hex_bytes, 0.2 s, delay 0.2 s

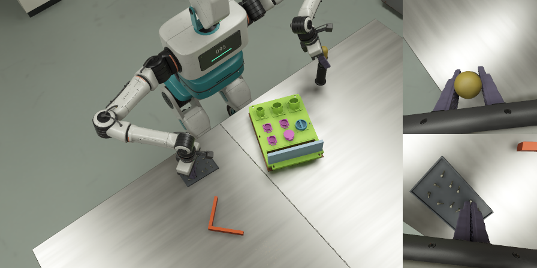R -262 1647 826, -5 100 2, -33 1 -94, 2. L 302 1531 1248, 42 91 4, 9 0 -100, 35. Base. Camera 1663, -12 85 52, 99 14 0

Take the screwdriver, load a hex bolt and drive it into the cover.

8D071E72D8F389169BFFF8B47FC668800800800D0A800800800
